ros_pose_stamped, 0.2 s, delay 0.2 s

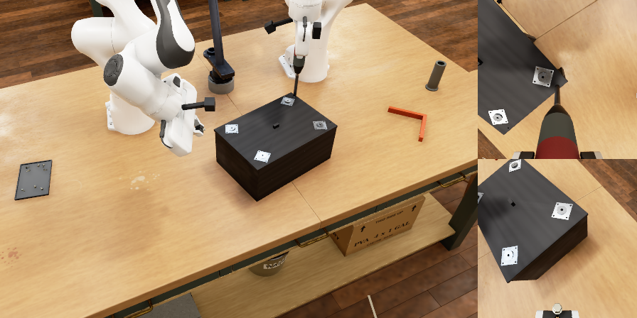R 469 -261 252, 8 62 -78, 87 -43 -25, 2. L 325 122 313, 0 -1 -100, -86 51 0, 36. Camera 1279 -528 998, -64 30 -71, 43 91 0
right_pose: {position: {x: 0.4688, y: -0.2609, z: 0.2519}, orientation: {x: -0.823, y: -0.462, z: -0.199, w: 0.264}}
right_gripper: {position: 0.0021}
left_pose: {position: {x: 0.3251, y: 0.1220, z: 0.3126}, orientation: {x: 0.497, y: -0.867, z: 0.002, w: 0.002}}
left_gripper: {position: 0.0355}

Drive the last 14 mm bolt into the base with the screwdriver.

right_pose: {position: {x: 0.4735, y: -0.2337, z: 0.2357}, orientation: {x: -0.806, y: -0.488, z: -0.208, w: 0.263}}
right_gripper: {position: 0.0032}
left_pose: {position: {x: 0.3247, y: 0.1223, z: 0.3096}, orientation: {x: 0.498, y: -0.867, z: 0.003, w: 0.003}}
left_gripper: {position: 0.0003}
